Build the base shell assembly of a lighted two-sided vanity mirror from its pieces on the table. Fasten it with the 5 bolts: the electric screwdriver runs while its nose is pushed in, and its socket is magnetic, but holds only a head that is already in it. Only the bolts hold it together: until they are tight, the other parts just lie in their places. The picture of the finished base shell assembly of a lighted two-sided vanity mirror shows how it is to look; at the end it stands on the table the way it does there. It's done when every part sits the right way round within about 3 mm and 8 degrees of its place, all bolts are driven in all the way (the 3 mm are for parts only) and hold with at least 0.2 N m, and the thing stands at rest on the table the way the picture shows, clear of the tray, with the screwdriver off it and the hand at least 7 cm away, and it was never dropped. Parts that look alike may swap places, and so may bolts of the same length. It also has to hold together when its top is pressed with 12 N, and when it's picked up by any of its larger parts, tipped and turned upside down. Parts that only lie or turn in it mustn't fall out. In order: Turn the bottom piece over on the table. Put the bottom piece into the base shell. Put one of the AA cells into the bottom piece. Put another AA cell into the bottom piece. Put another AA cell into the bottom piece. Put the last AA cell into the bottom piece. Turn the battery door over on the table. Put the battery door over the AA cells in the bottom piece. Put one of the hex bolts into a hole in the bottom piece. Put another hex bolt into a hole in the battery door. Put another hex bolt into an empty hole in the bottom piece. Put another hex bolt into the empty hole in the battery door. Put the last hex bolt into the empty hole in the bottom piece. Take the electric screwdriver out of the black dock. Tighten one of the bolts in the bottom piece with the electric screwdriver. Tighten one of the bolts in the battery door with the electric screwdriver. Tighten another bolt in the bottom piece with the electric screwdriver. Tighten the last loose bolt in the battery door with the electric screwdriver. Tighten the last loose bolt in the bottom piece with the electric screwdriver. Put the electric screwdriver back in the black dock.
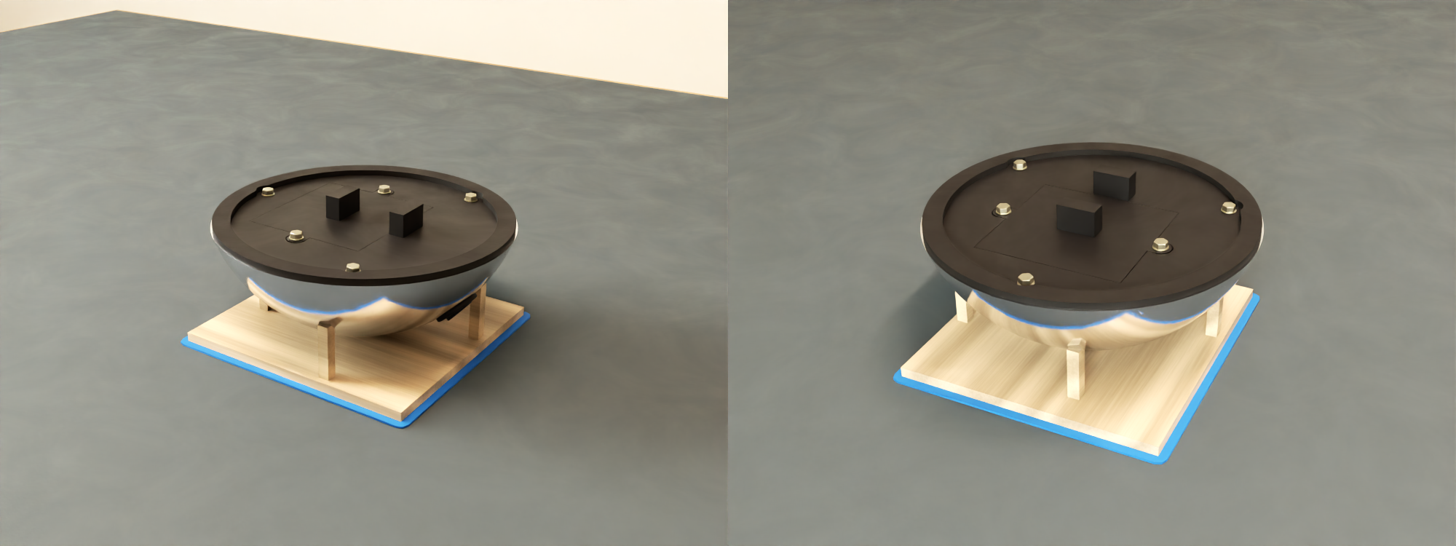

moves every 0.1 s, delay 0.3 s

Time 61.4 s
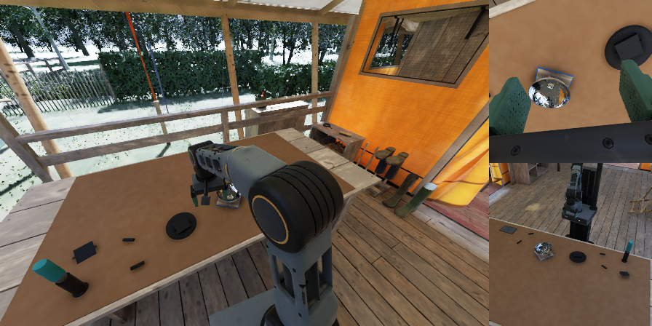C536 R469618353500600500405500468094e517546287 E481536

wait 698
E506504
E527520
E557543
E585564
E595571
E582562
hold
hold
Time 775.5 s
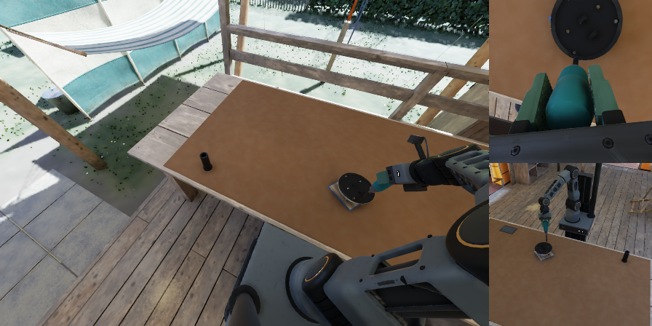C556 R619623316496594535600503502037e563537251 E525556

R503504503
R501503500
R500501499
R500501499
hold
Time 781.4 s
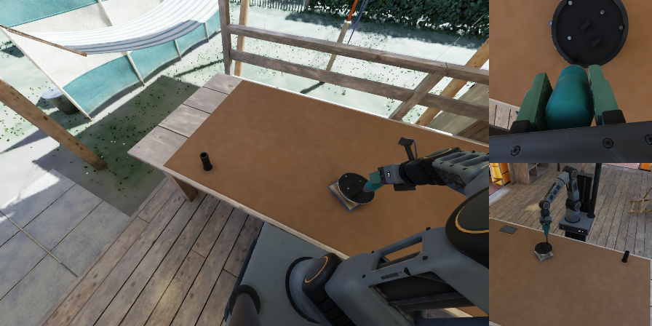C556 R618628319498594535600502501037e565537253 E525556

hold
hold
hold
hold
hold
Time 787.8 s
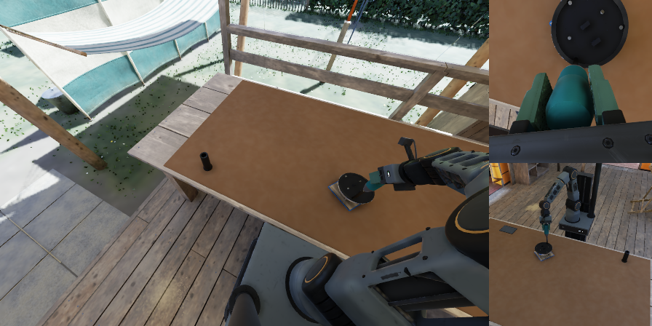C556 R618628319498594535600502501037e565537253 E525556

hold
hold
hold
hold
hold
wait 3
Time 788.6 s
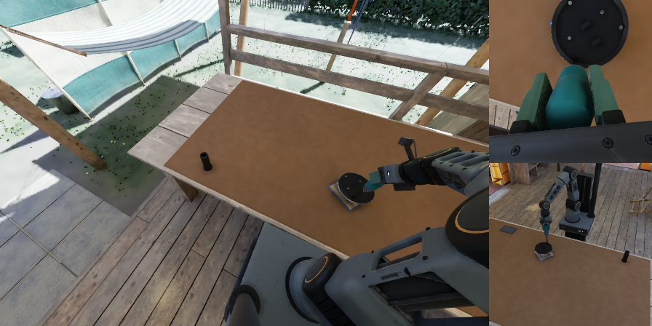C556 R618628319498594535600502501037e565537253 E525556

hold
hold
hold
hold
hold
hold
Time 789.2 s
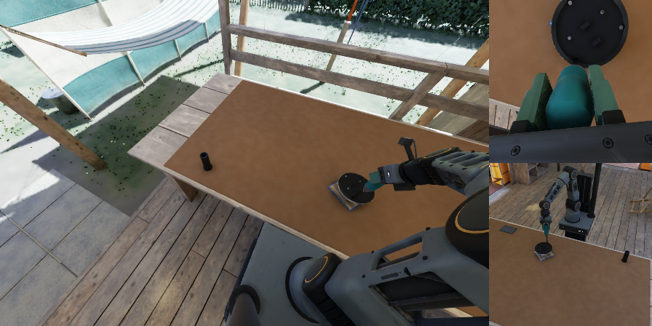C556 R618628319498594535600502501037e565537253 E525556

R500501500
R500495500
R500488503
R499483507
R497484513
R496492518
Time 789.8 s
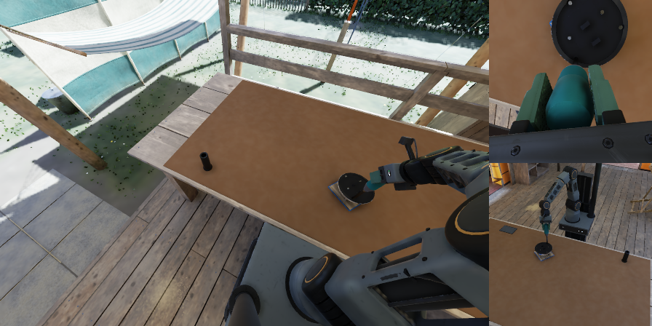C556 R617627319498594534600502501037e564537253 E525556

R496498518
R497499513
R499498507
hold
R500499500
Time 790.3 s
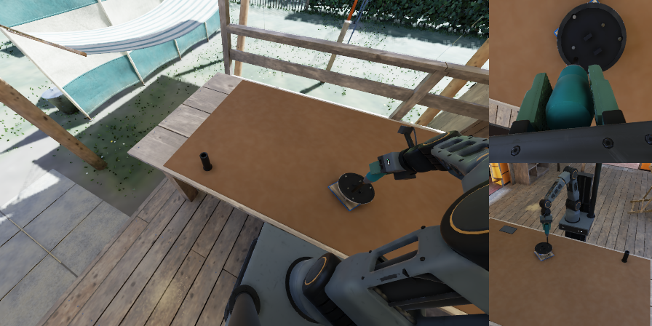C556 R616623326498594534600501501037e564537255 E525556

hold
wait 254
R500500503
R499502508
R499504510
R500504506
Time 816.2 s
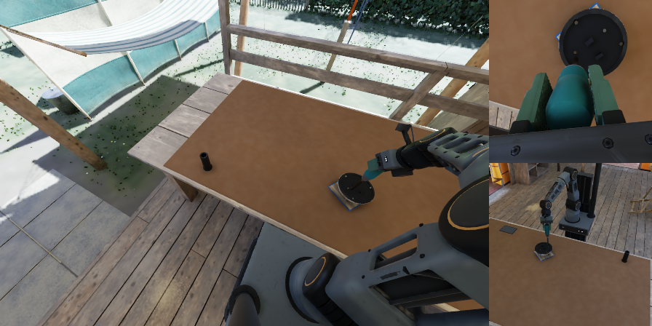C556 R616622328498594534600501501037e565538255 E525556

R501503501
R500502499
R500502499
hold
hold
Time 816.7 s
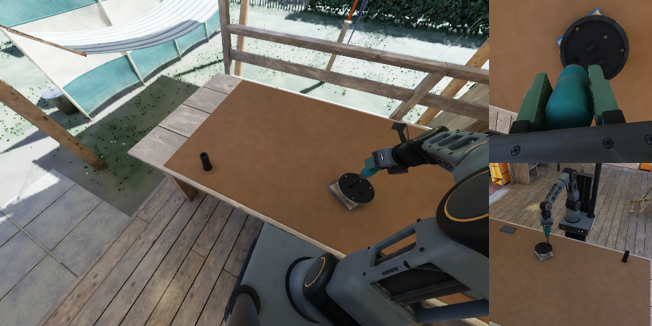C556 R616625331498594534600501501037e566538258 E525556

hold
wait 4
R500501500
R499504500
R499506500
R500506500
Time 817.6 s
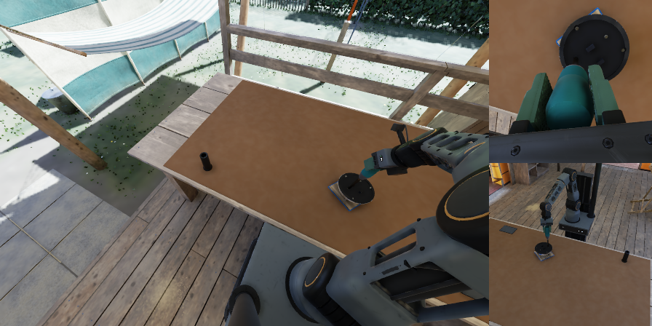C556 R616625331499594534600501501037e566538258 E525556

R500507499
R500506500
R500505500
hold
R500505500
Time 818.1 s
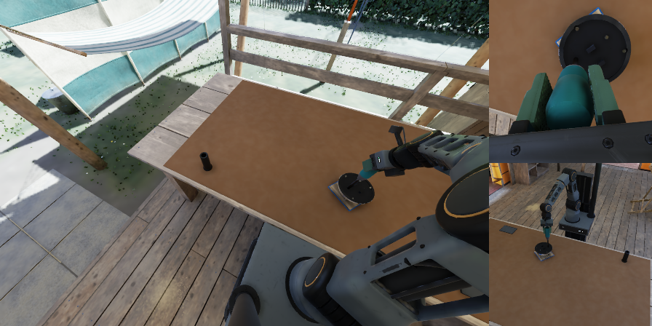C556 R616628331499594534600501501037e567539259 E525556

hold
R500506500
hold
hold
hold
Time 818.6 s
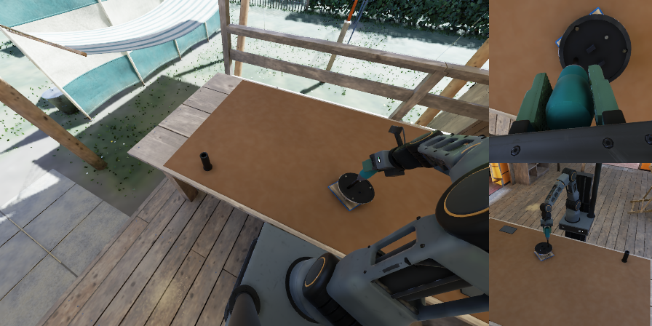C556 R616628331498594534600501501037e567539259 E525556

hold
hold
hold
hold
hold
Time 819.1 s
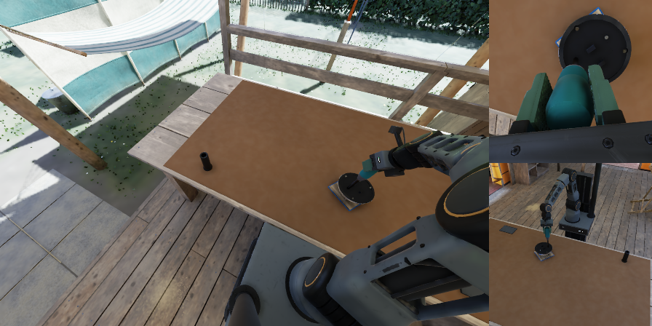C556 R616628331498594534600501501037e567539259 E525556

hold
hold
R500506500
hold
hold
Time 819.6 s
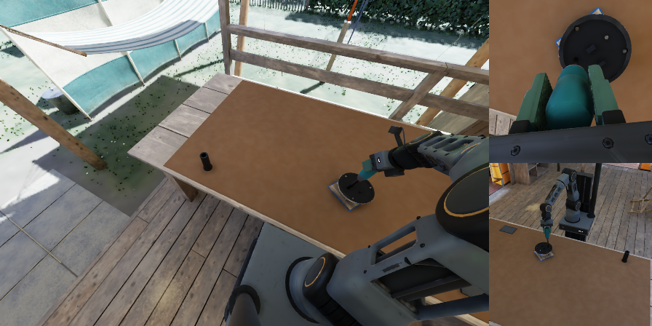C556 R616628331498594534600501501037e567539259 E525556

hold
hold
R500506500
hold
hold
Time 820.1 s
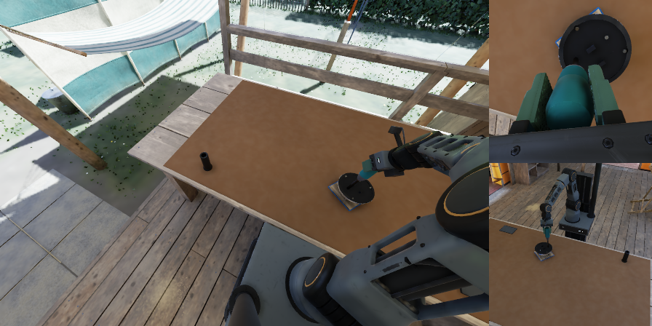C556 R616628331498594534600501501037e567539259 E525556

R500506500
hold
hold
R500506500
hold
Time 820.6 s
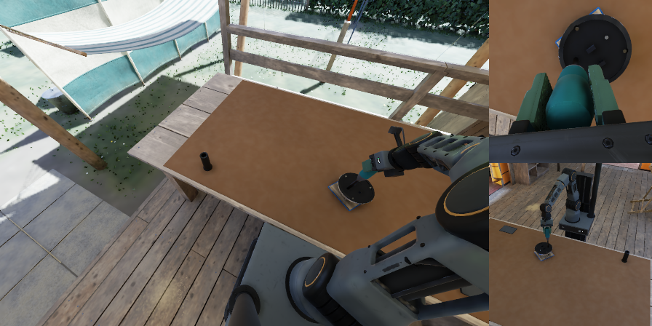C556 R616628331498594534600501501037e568539259 E525556

hold
R500506500
hold
hold
R500506500
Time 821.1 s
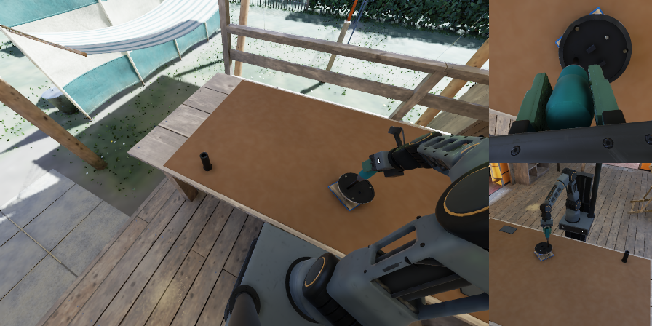C556 R616628331498594534600501501037e568539259 E525556

hold
hold
R500507500
hold
R500506500500500500500
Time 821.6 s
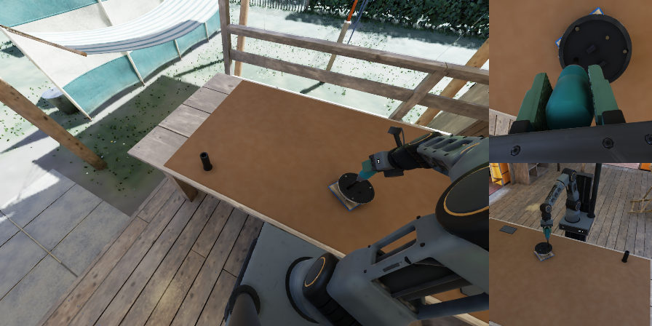C556 R616628331498594534600501503037e568539259 E525556

hold
hold
hold
hold
hold
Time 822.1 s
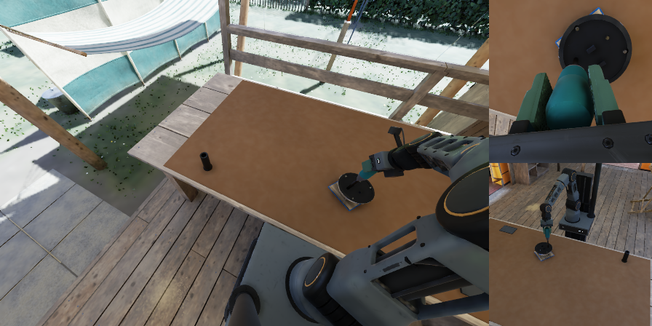C556 R616628331498594535600501502037e568539259 E525556

hold
R500507500
hold
R500506500
hold
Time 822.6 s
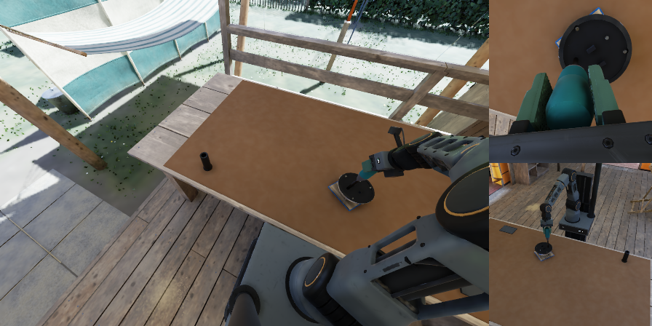C556 R616628331498594535600501502037e568539259 E525556

hold
hold
hold
hold
hold
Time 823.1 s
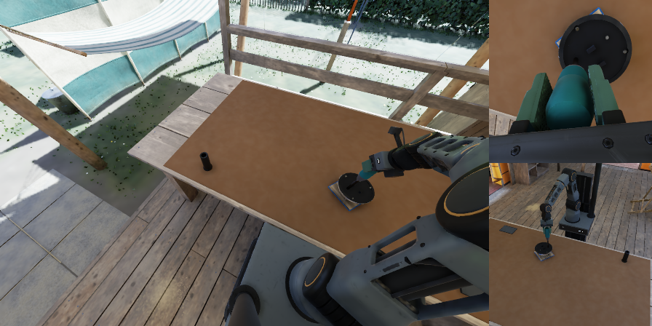C556 R616628331498594535600501502037e568539259 E525556

R500507500
hold
hold
R500506501
hold
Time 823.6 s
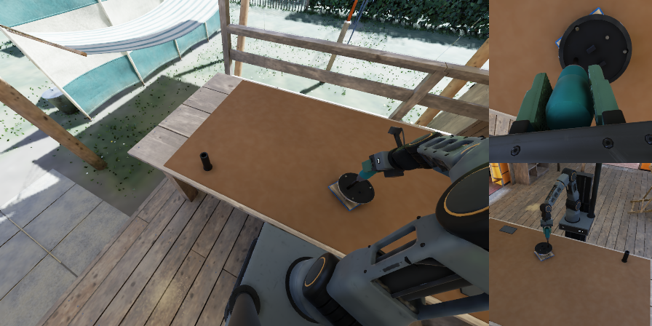C556 R616628331498594535600501502037e568539259 E525556

hold
hold
hold
hold
hold
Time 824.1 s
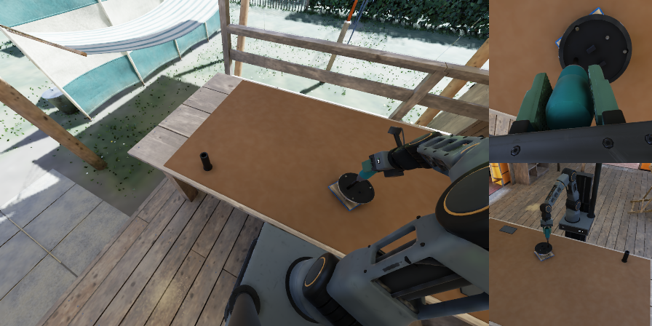C556 R616628331498594535600501502037e568539259 E525556

R500507500
hold
hold
hold
hold
hold
